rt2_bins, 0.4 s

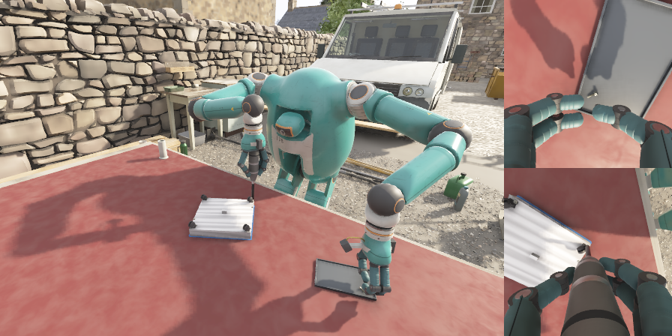R 397 0 913, -2 2 -100, -94 34 2, 24, tips 0 -21 145, 12 21 146, -12 19 146. L 517 452 786, 10 7 -99, -80 -58 -12, 9, tips 0 14 129, 12 -13 131, -12 -12 131. Base. Camera 1048 486 1312, -72 -55 -43, -61 79 2

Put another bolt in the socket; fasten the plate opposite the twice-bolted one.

0 128 128 126 128 128 128 237 128 128 128 128 128 128 128 128 128 128 128 128 128 128 128 236 128 128 128 128 128 128 128 128 128 128 128 128
